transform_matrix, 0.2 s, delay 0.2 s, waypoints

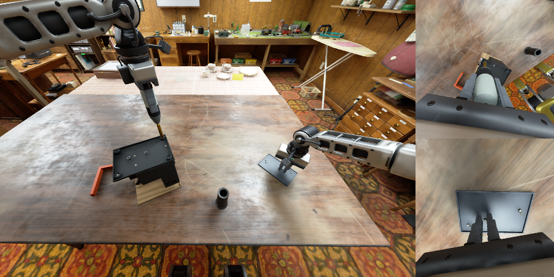R 460 -342 15, 0 0 -100, 57 82 0, 11. L 479 169 337, 0 1 -100, -82 -57 0, 37. Base. Head 0 46. Camera 120 0 562, 70 0 -72, 0 -100 0
right matrix: -0.820 0.573 0.003 0.460 0.573 0.820 -0.004 -0.342 -0.004 -0.002 -1.000 0.015; gripper: 0.011
left matrix: 0.572 -0.820 -0.003 0.479 -0.820 -0.572 0.006 0.169 -0.006 -0.001 -1.000 0.337; gripper: 0.037
base: 0.000 0.000 0.000
head: 0.000 0.801

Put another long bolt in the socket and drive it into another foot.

right matrix: -0.821 0.571 0.000 0.461 0.571 0.821 -0.003 -0.342 -0.002 -0.002 -1.000 0.015
left matrix: 0.572 -0.820 -0.005 0.479 -0.820 -0.572 0.005 0.169 -0.007 0.001 -1.000 0.334; gripper: 0.027
